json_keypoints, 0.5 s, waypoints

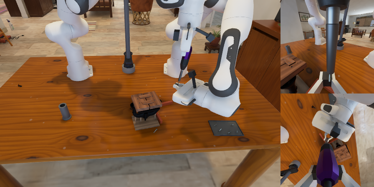R 463 242 368, 1 1 -100, 95 -31 1, 32. L 461 239 179, -71 -70 -3, -70 71 -3, 0. Camera 1118 3 669, -78 6 -63, 7 100 1
{"right": {"points": [461.6, 241.8, 488.1, 438.3, 250.5, 367.8, 487.7, 234.4, 368.3]}, "left": {"points": [546.6, 323.9, 183.0, 454.4, 246.5, 179.0, 468.5, 232.3, 179.6]}}

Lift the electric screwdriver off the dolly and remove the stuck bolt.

{"right": {"points": [462.3, 242.4, 481.7, 450.0, 246.5, 361.7, 475.9, 238.1, 361.8]}, "left": {"points": [546.7, 323.9, 184.1, 454.4, 246.5, 182.0, 468.5, 232.3, 182.2]}}
